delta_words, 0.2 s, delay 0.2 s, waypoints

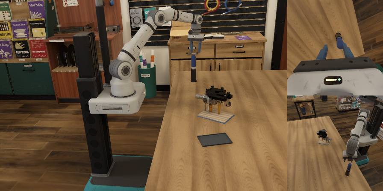R 346 512 2072, -3 100 -6, -86 0 51, 50. Base. Camera 758, -3 38 93, 100 7 0

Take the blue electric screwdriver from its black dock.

R left 12 down 12 away 22 tipaway 3 tipright 2 B500500500
